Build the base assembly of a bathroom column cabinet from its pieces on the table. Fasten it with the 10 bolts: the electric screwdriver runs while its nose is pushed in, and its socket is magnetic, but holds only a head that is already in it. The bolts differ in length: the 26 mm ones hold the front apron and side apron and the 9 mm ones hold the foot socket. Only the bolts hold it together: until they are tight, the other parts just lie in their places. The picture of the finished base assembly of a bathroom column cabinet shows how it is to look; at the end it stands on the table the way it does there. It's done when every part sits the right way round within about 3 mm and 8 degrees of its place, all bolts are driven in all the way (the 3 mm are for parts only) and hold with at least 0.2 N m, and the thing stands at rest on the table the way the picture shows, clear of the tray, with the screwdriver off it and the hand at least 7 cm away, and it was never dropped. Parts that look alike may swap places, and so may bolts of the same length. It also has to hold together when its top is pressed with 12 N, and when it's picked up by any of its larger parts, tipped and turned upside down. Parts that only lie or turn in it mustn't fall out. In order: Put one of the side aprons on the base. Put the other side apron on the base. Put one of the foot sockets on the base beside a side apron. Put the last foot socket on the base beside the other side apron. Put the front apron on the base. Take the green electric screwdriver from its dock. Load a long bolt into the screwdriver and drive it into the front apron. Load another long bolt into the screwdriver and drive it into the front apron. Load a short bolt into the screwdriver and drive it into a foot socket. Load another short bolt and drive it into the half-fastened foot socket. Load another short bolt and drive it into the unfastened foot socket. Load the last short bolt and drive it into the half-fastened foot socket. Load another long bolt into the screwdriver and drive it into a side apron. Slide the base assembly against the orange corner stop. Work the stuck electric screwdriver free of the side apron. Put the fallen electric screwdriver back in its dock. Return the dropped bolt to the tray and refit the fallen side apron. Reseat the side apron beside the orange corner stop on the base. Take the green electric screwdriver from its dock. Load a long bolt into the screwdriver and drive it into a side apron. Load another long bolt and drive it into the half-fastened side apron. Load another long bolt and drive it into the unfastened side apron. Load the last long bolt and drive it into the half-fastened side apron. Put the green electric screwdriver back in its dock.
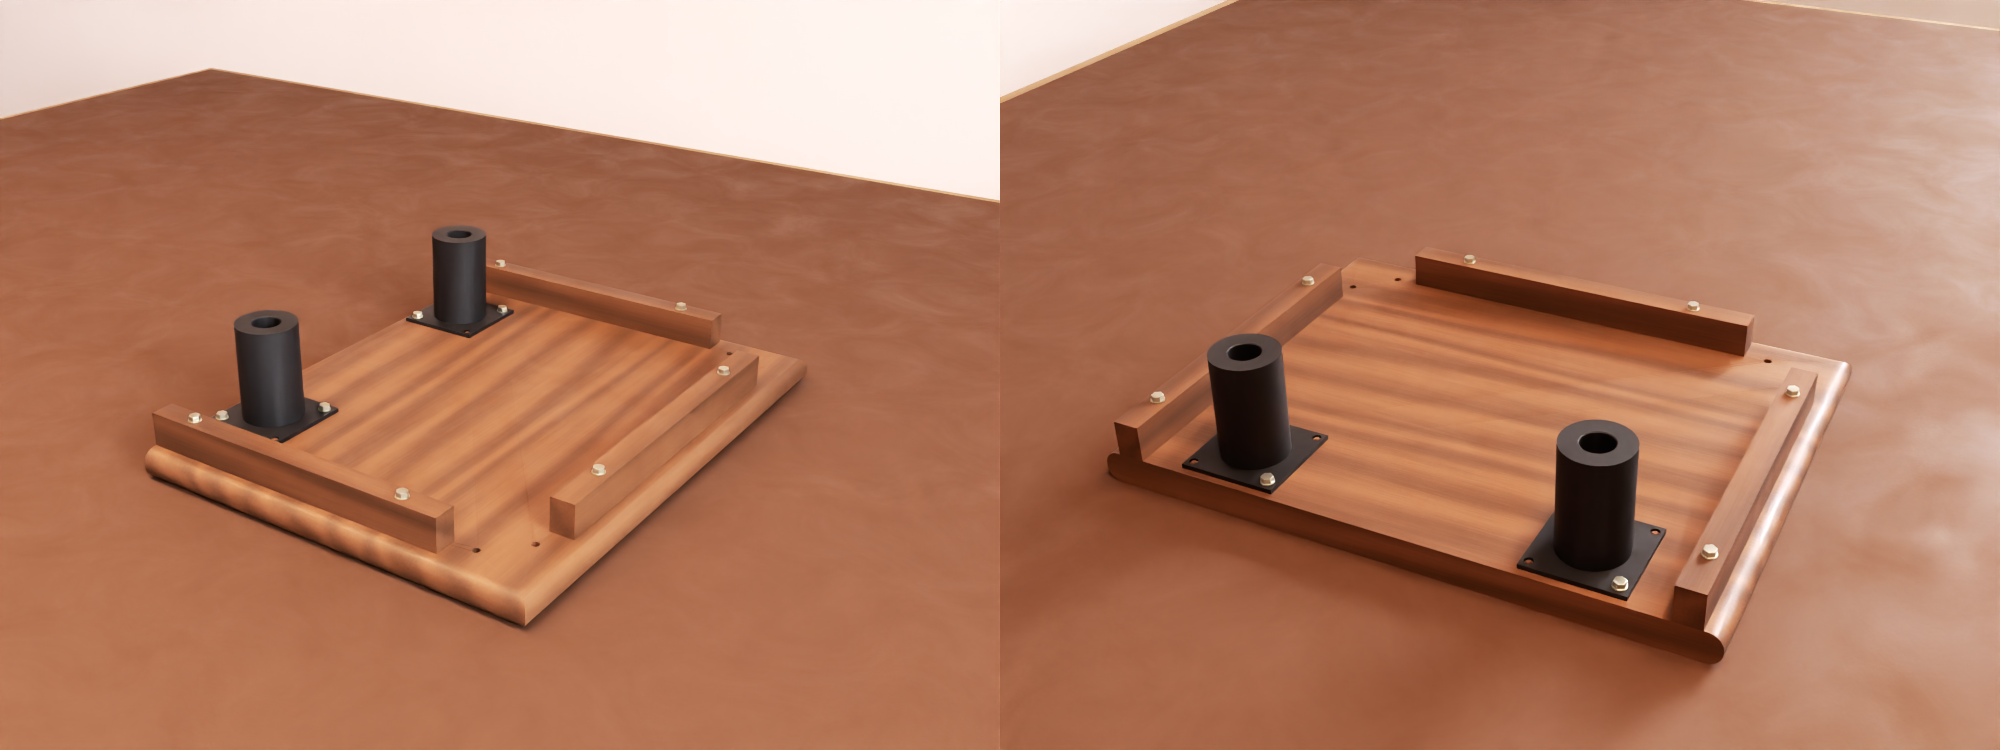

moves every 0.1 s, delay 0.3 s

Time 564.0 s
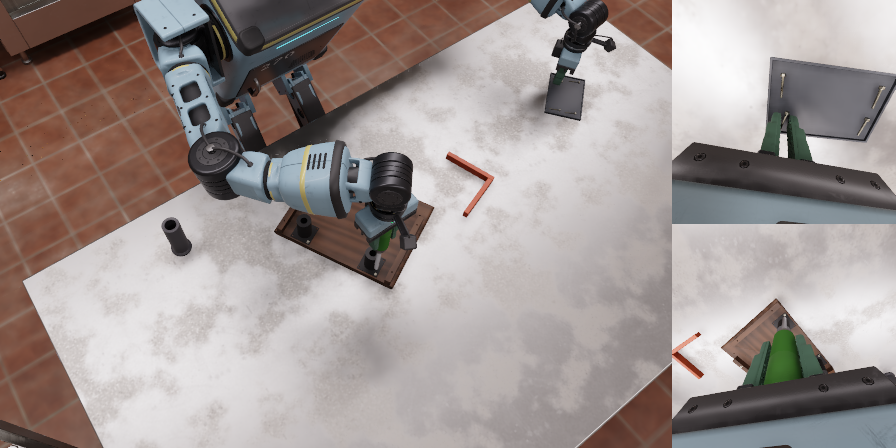C561 R526753379501600500419501442033e451712396 L657799529500600500462500407002e601730579

hold
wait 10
L500497500
L499491500
L496482497498502500500
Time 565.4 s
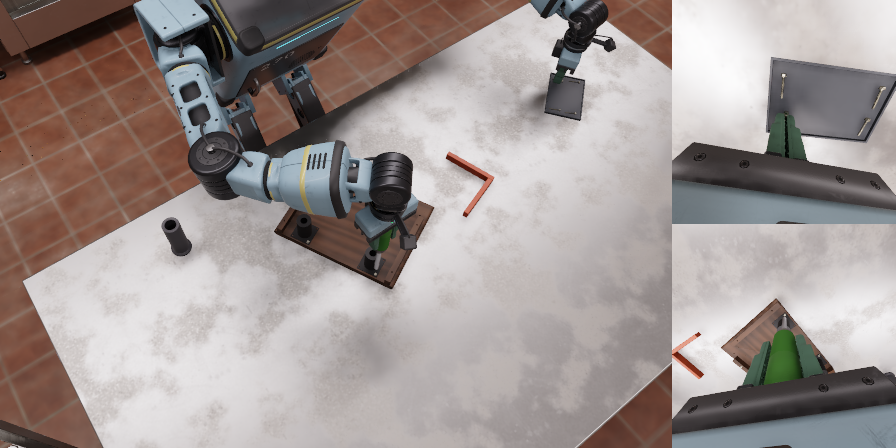C561 R526753379501600500419501442033e451712396 L658799529500600500462500407002e601730579

L490474492495505501500
L478476483490510501500
L465486472484516501500
L456494466480520502500
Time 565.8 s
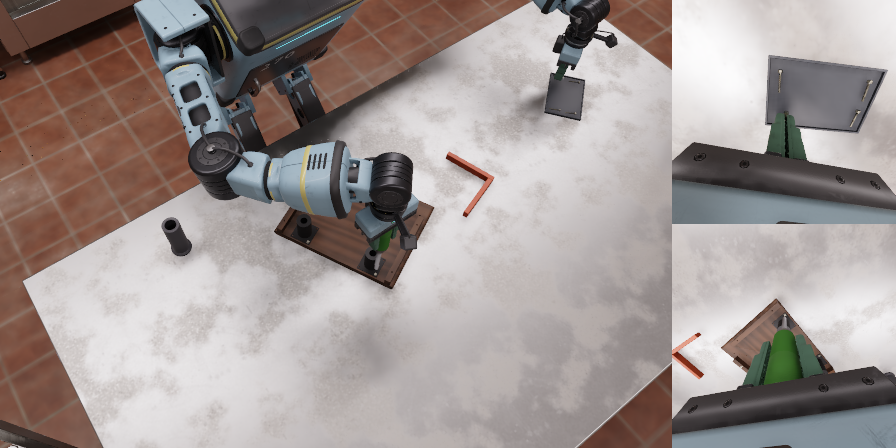C561 R526753379501600500419501442033e451712396 L655792527499600497459497409002e600727582

L452495465479521502500
L452496464479521502500
L453497464479521502500
R500495500 L454497465479521502500
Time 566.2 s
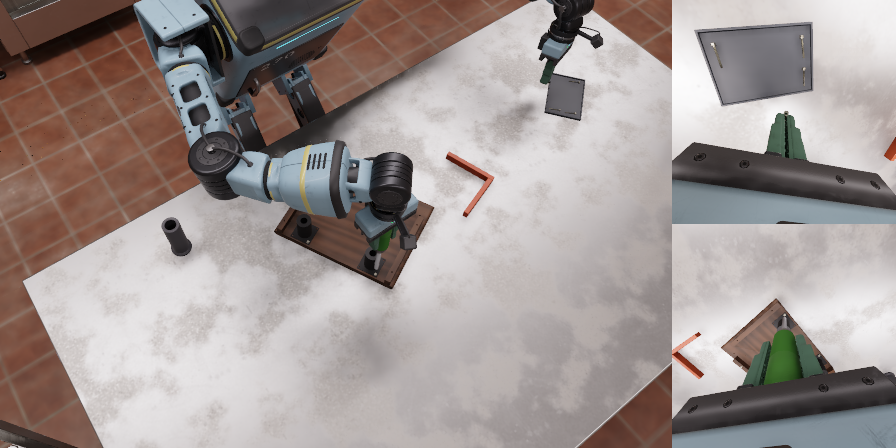C561 R526753379501600500419501442033e451712396 L638788514493595471436474428002e596720591

R500490500 L453496466479521502500
R501481505 L452495467479521502500
R503472513 L453494466479521502500
R505471526e503480504 L452493467479521502500
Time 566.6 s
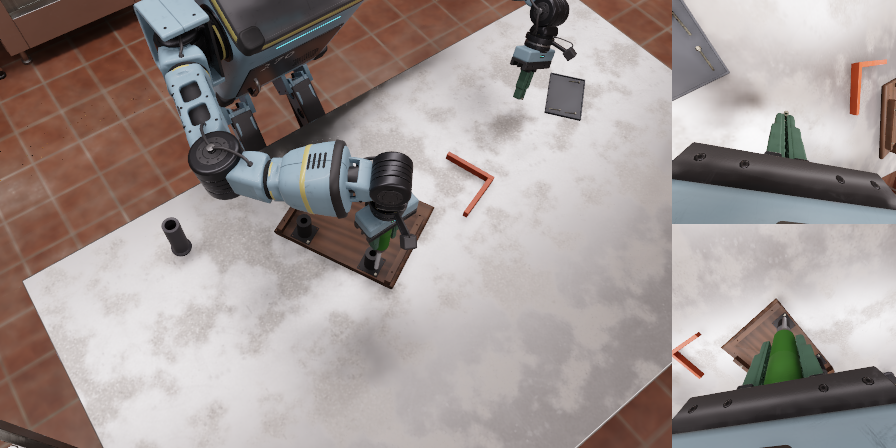C561 R526751379501600500419501442033e452711396 L617786498478582448419455463002e595718593

R505478541e502479504 L451492470479520502500
R506482548e502478505 L452492471479520502500
R506486550 L453495471479521502500e508526482
R507485549e509486508 L454493471479521501500
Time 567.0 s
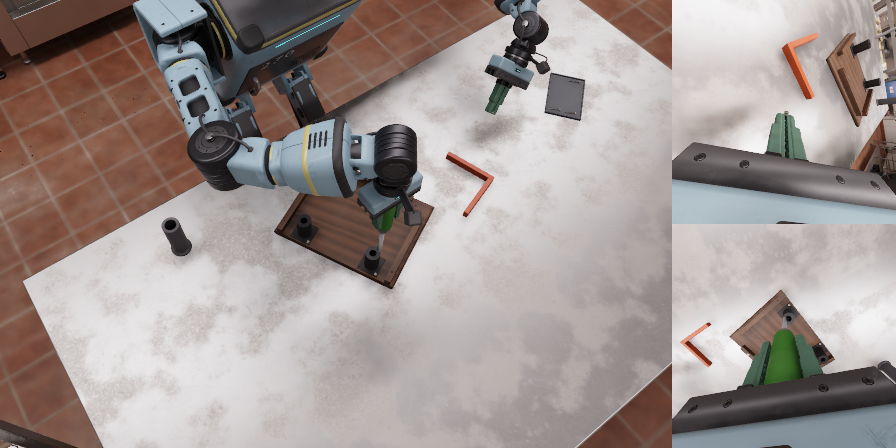C561 R528740390501600500419501442033e452703397 L596782484457562435415448506002e596723589

R508486549500500500500 L454491471479520501500
R507488549 L452493472480520502500
R508485550e515481513 L452492471480521502500
R507486549e514477516 L453493472480521501500
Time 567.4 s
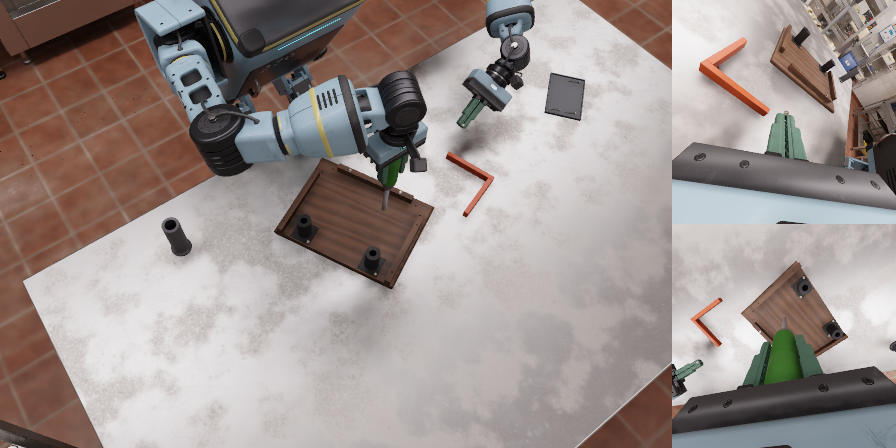C561 R531735412501600499419500442033e456697401 L575780471435540436425454547002e600735579

R506488548 L453494474479520501500
R505491542 L455495476480519501500e494532455
R505491534 L460495477482518501500
R504499524 L466497480485516501500
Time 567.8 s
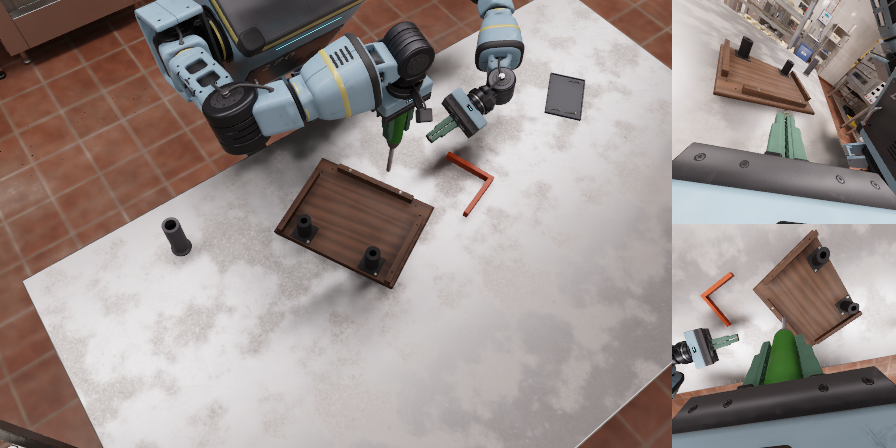C561 R533729434500600499419500442033e463690407 L554777458416520450446473580002e600752562

R504508513 L472498485488513501500
R503511505 L480497490491508500500
R502510501 L487498493494505500500
R502505500 L494498496497503500500
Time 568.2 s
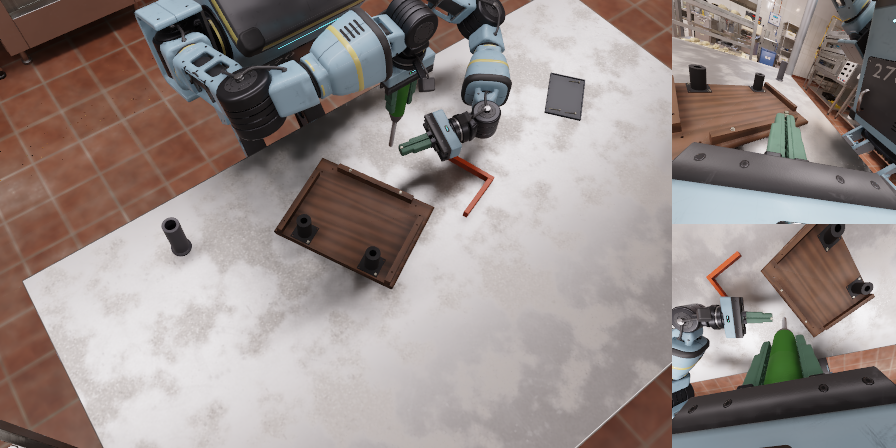C561 R535729445500600499419500442033e468688411 L538775450405509469469494595002e596762543

R501501500
L500500500
hold
hold
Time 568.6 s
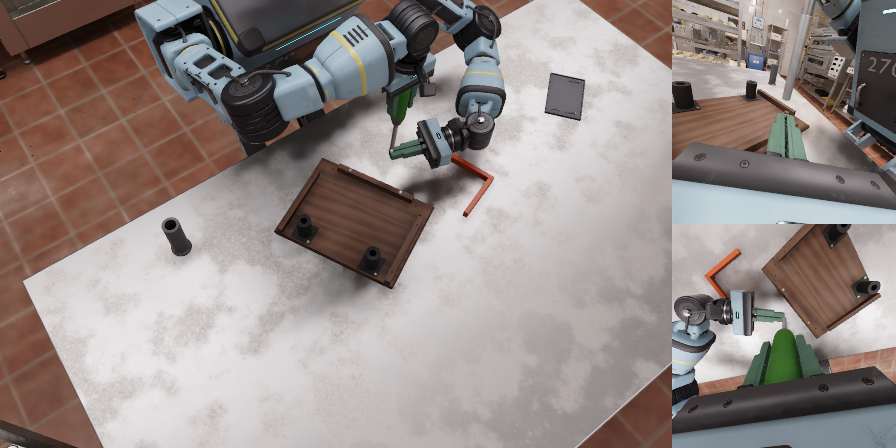C561 R536732445500600500419500442033e468689411 L535774448404507474474500596002e594763539

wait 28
R500501501
R500503502
R500504504
R500504504
R500505503
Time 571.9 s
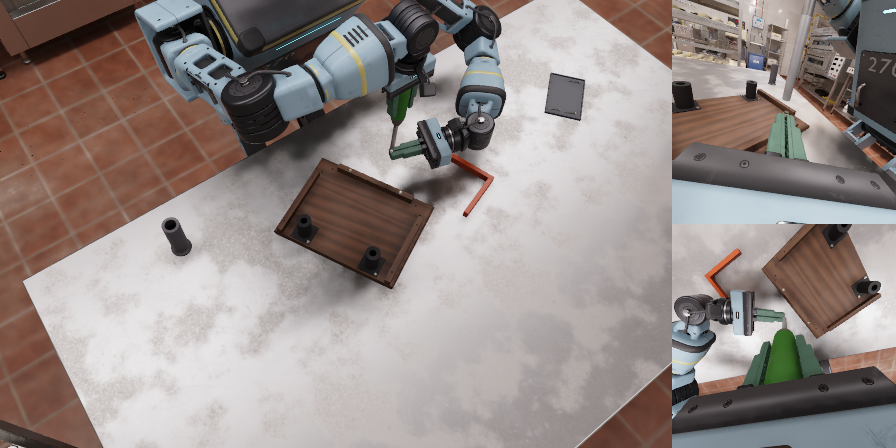C561 R536732446500600500419500442033e469690411 L535774448404507474473500596002e594763539

R500505502
R500505501
R500504500
R500504500
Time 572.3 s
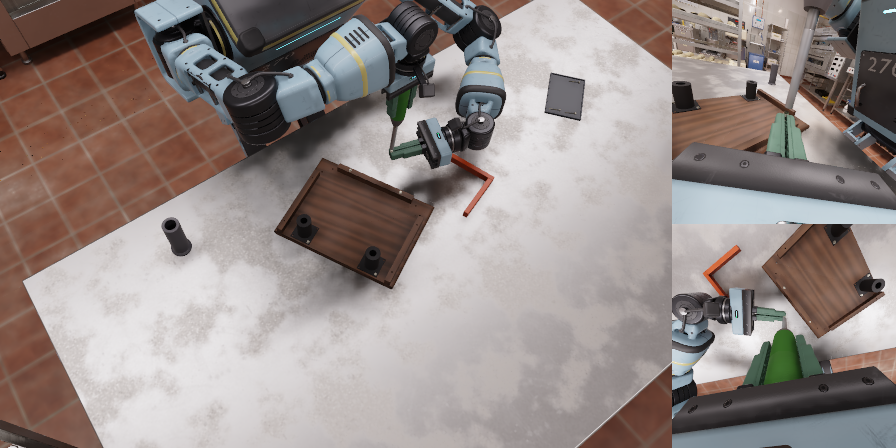C561 R536735447500600500419500442033e469691411 L535774448404507474473500596002e594763539

R500506500 L500498500
R500508500
R500509500
R500508500
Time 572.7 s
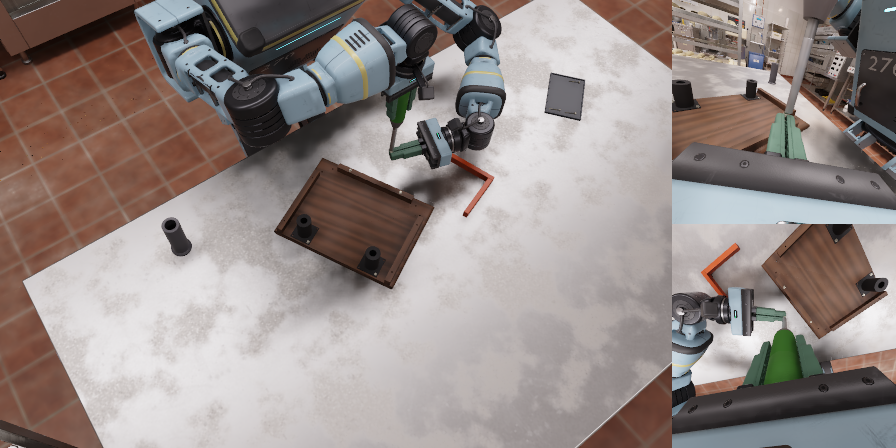C561 R536737447500600500419500442033e469692410 L535775448404508474473499596002e594763539

hold
R499503500
R498500501
R498499501 L500497500
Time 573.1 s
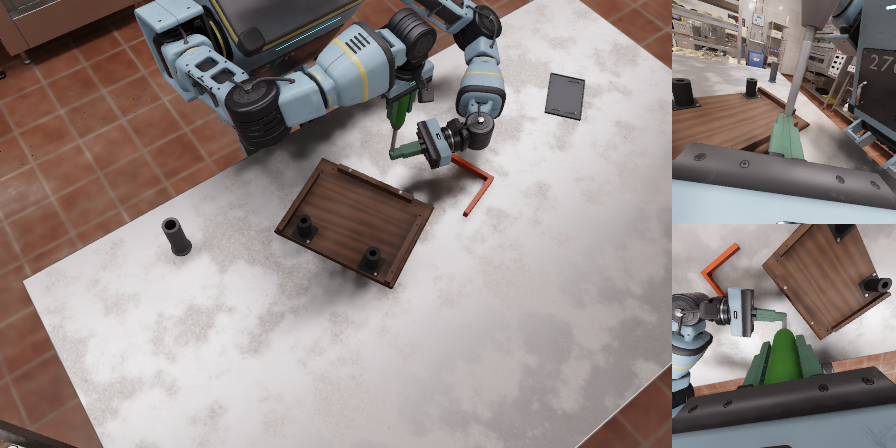C561 R537738447501600499419501442033e469693410 L535775448404509474474499596000e594763539

R499501501
hold
hold
hold
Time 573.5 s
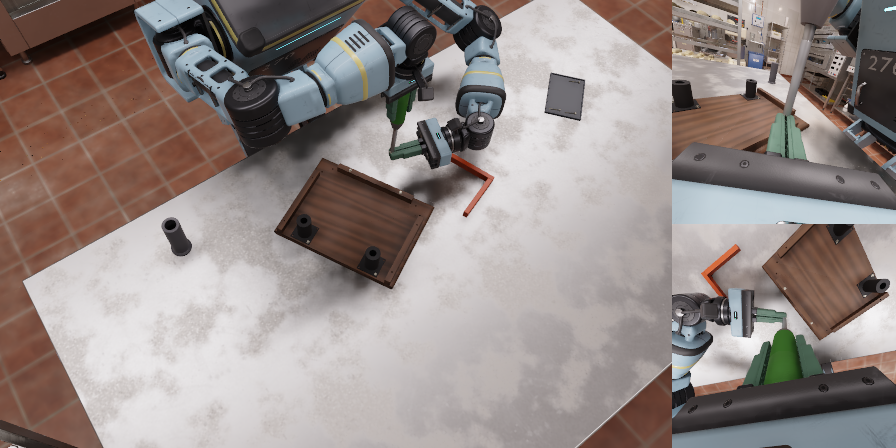C561 R536737447501600499419500442033e469692410 L535774448404508474474500596002e594763539

hold
R499501501
R499497501
R499492499
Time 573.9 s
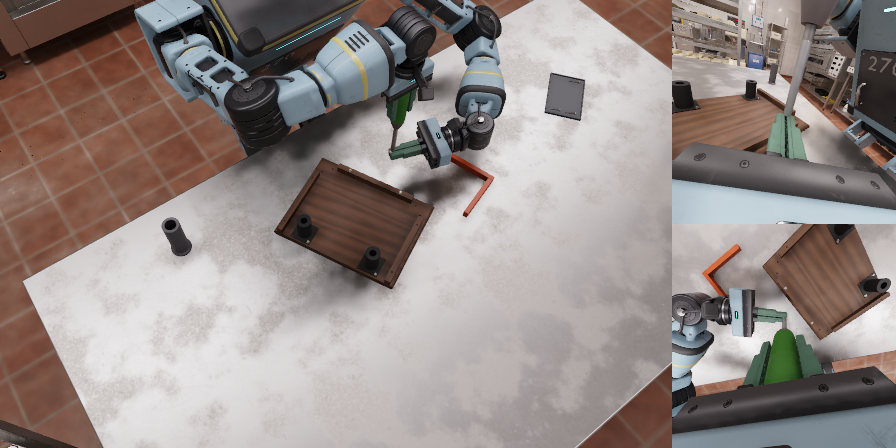C561 R536737447501600499419501442033e469692410 L535775448404508474473500596002e594763539

R499487498e498491503
R500486497
R500491497
R500496498 L500501500
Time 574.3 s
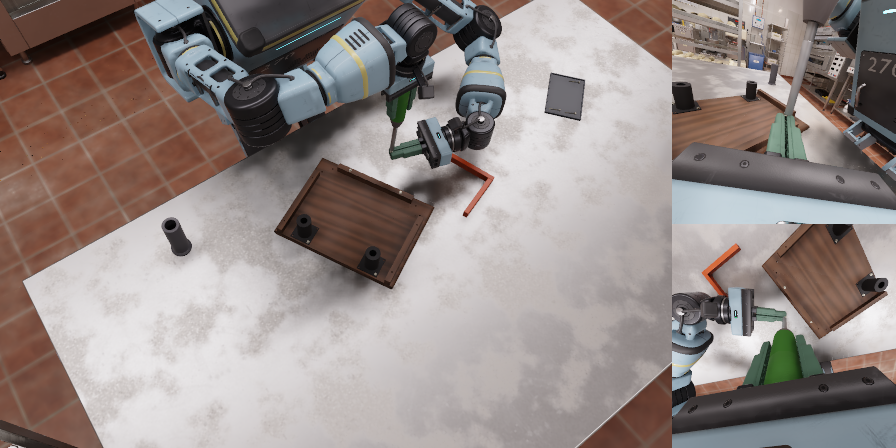C561 R536735447500600500419500442033e469690411 L535774448404507473473500596002e594764539

hold
hold
hold
hold
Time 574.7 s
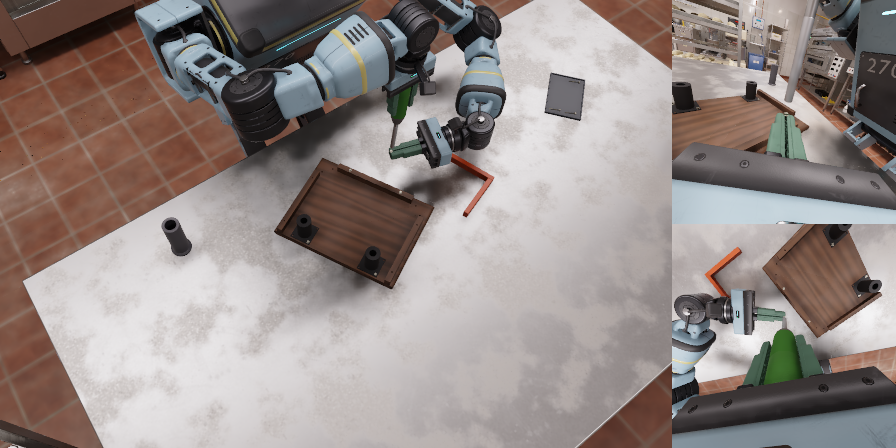C561 R536732446500600500419500442033e469689411 L535774448404507473473500596002e594764539

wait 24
R500500500
R499503502
R499506503
R500506503
R501505502
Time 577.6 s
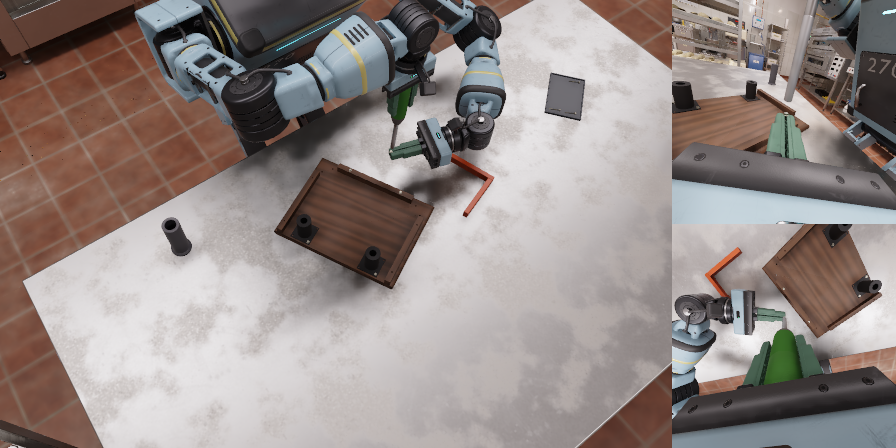C561 R536733446500600500419500442033e469689411 L535774448404507474473500596002e594764539

R501505501
R500505500
R499504500
R499504499
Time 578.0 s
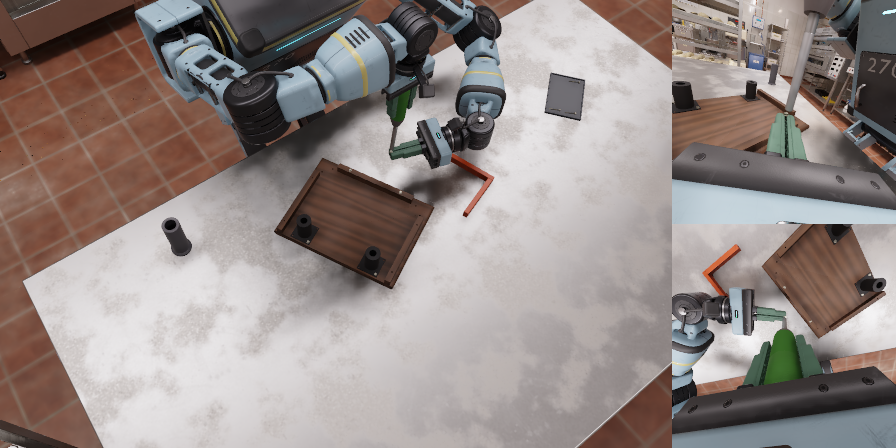C561 R536735447500600500419500442033e469691411 L535774448404507474473500596002e594764539

R500506499
R500508499
R500508499
R499508500 L500496500
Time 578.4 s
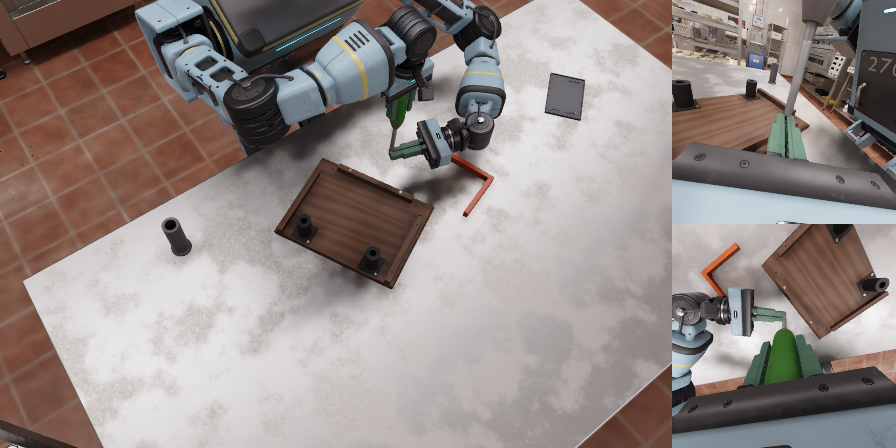C561 R536737447500600500419500442033e469692410 L535775448404508473473499596002e594764539

hold
R500504501
R500501500
R499500500
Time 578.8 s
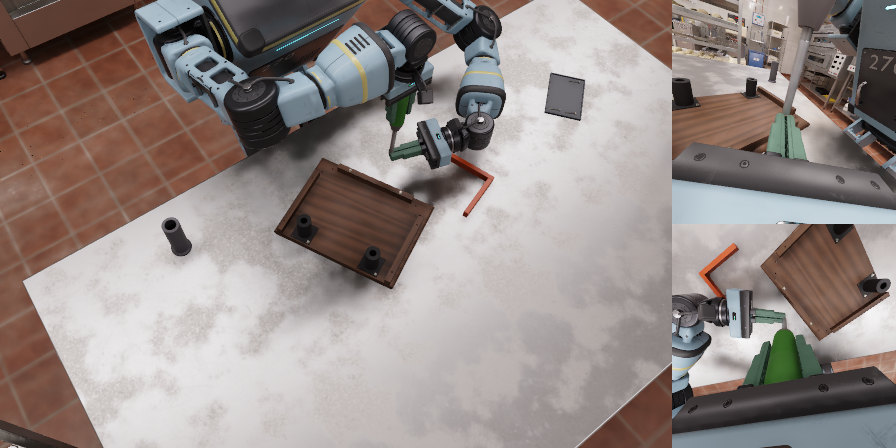C561 R536739447500600499419500442033e469692410 L535775448404509474474499596000e595763539

R499500500
hold
hold
R500503500
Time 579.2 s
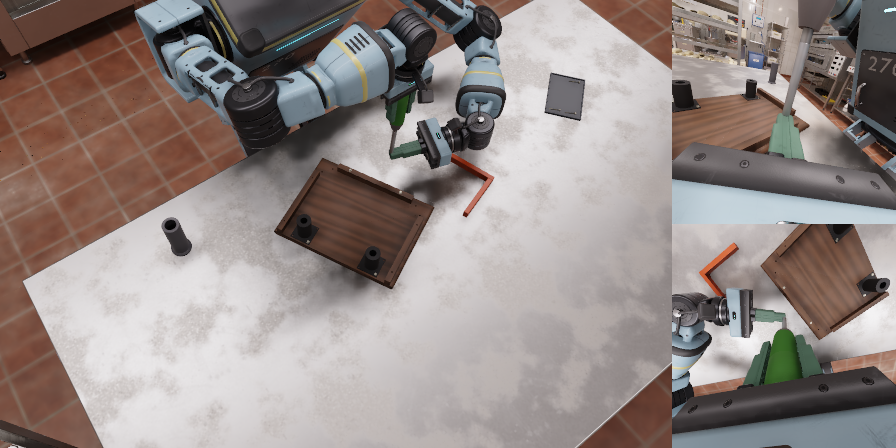C561 R536737447501600500419500442033e469692410 L535775448404508474474500596000e595763539

hold
hold
hold
hold
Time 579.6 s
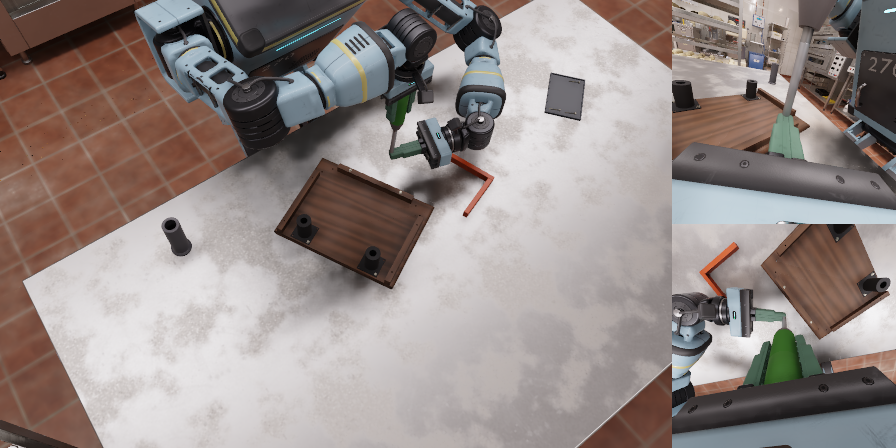C561 R536738447501600500419501442033e469692410 L535775448404508474473500596000e595764539

hold
L500499500500500501514
R499501500
L503498501
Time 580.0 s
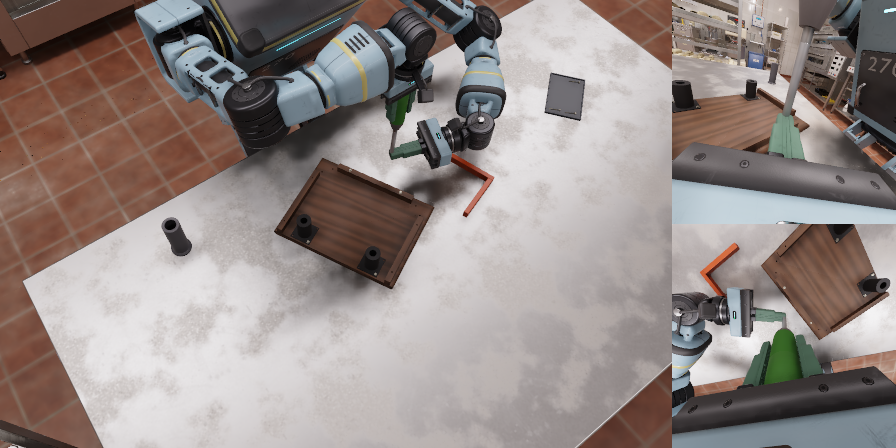C561 R536738447501600500419501442033e469692410 L535775448404508474474500596000e595764539

R500500501 L507499504
R497498500 L516501506501499500500
R493496500 L526500508503497500500e506490514
R484497498 L535501513508492500500
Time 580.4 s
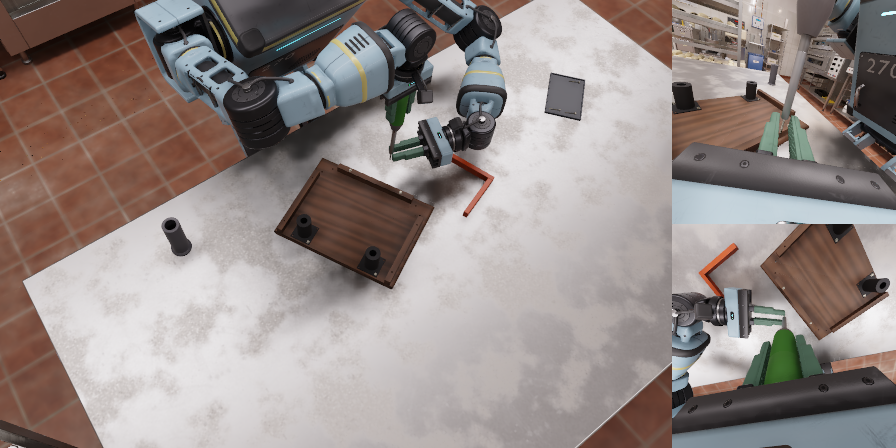C561 R536738447500600500418500442033e469692410 L536774448404507474474499596014e595763539

R473499495 L541504519514486500505
R463501494 L544505523518482500503
R455502494 L544504523519480500500
R451504494e459500482 L544504523520479499500
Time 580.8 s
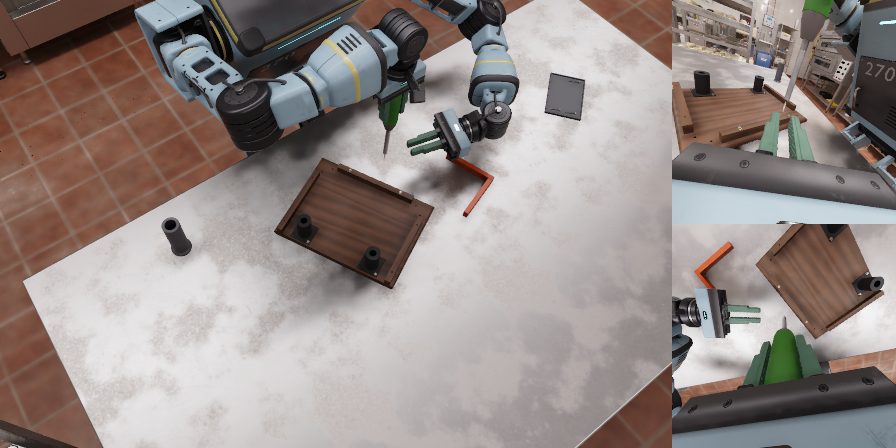C561 R529738446501600499419500442033e463692406 L551775454408511463462488592019e598757551

R450505494 L545504523520479499500
R452504494 L547504524520480500500
R455505495 L547504525520480500500
R462507496 L547505526519480500504
